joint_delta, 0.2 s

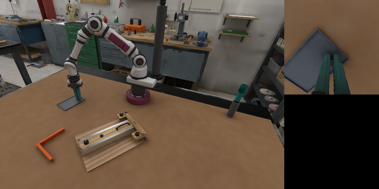R joints 61 45 103 -7 37 -102, 200 -353 17, 2 1 -100, -48 88 0, 6. Camera 785 337 599, -78 -30 -55, -39 92 4

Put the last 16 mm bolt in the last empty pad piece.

R500493501497508499498
